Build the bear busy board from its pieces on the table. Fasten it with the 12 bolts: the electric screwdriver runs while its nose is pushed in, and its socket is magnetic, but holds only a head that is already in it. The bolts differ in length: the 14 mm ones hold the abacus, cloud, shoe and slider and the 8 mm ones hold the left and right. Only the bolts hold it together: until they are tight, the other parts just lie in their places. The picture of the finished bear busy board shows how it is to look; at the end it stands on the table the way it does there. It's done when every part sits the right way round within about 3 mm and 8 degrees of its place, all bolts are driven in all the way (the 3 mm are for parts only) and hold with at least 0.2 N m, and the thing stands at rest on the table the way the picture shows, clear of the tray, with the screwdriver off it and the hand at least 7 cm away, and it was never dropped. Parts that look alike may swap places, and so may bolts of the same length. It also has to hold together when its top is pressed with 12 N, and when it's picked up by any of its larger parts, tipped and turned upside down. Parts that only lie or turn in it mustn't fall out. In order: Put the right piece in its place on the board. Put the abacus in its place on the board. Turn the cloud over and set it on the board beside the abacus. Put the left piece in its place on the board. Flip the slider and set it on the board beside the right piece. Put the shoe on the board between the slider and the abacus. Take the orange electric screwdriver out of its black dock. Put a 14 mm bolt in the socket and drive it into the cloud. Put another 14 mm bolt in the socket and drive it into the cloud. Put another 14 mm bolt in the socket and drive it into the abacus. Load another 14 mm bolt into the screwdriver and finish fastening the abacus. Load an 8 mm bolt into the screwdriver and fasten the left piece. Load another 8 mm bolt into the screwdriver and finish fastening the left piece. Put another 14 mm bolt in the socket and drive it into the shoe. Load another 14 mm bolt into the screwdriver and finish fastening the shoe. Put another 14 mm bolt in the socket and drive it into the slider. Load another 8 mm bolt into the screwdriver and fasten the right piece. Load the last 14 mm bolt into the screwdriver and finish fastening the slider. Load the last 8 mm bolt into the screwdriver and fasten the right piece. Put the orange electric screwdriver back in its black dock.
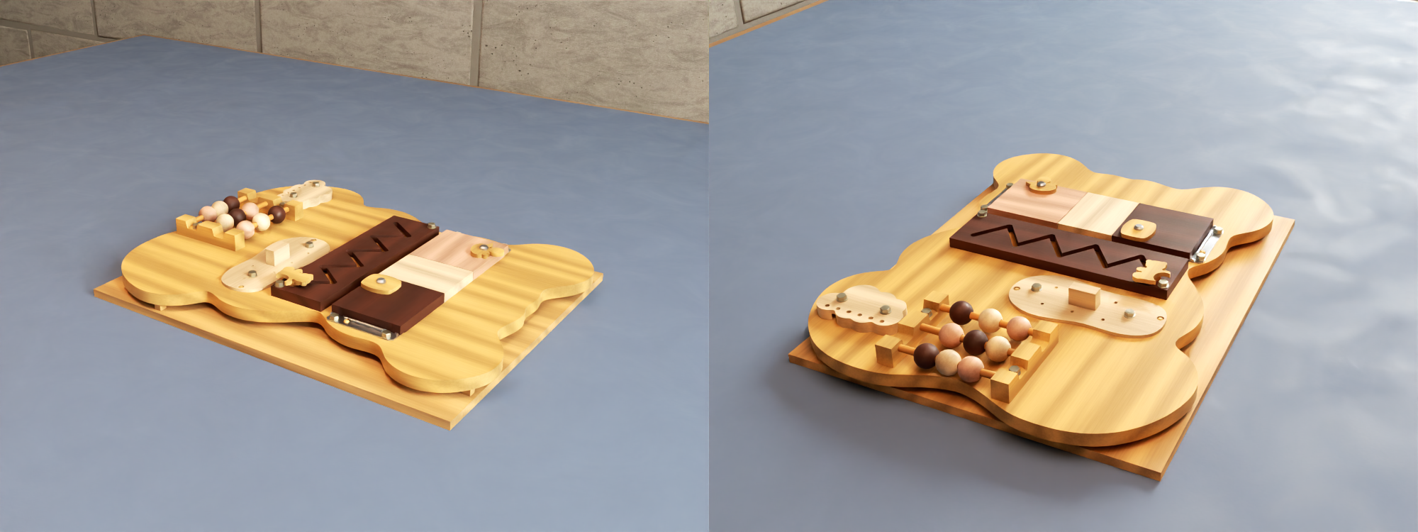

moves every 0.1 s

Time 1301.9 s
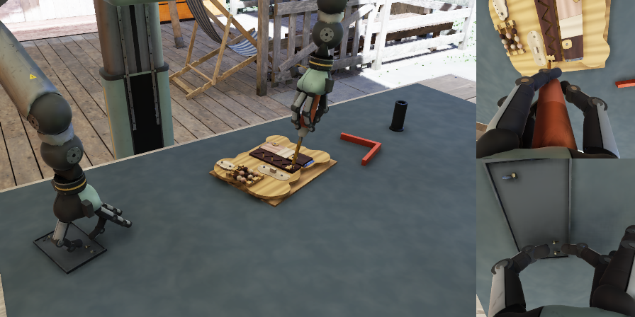C530 R416657434501600501567498575016t500482629i523603629m500516630r477596635e370539471 L547621510485598489584519551027t500515644i523500646m500470647r477499646e567514584

hold
hold
hold
hold
hold
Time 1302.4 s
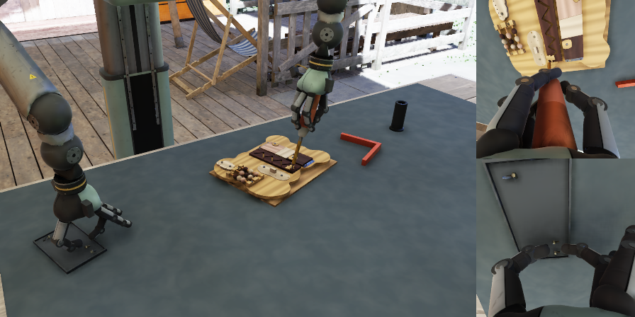C530 R416657434501600501567498575016t500482629i523603629m500516630r477596635e370539471 L547621510485598489584519551027t500515644i523500646m500470647r477499646e567514584

hold
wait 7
L499499501
L499502501
L499503501
